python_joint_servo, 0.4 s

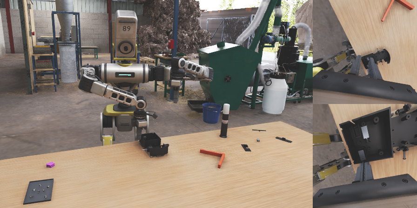R joints 90 -2 -110 87 -83 72 -16, 352 71 50, -9 -3 -100, 97 23 -10, 2. L joints 94 68 -71 122 -76 108 -54, 343 275 262, -1 0 -100, 94 -34 -1, 24. Torso joints 368. Base. Camera 1709 -30 643, -95 14 -28, 13 99 3
right.servo_j([1.572, -0.035, -1.919, 1.521, -1.454, 1.253, -0.285])
right.gripper.move(0.002)
left.servo_j([1.640, 1.192, -1.244, 2.132, -1.330, 1.883, -0.940])
left.gripper.move(0.024)
torso.move(0.368)
base.move(0.000, 0.000, 0.000)

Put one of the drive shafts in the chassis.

right.servo_j([1.532, -0.054, -1.914, 1.436, -1.401, 1.290, -0.361])
right.gripper.move(0.000)
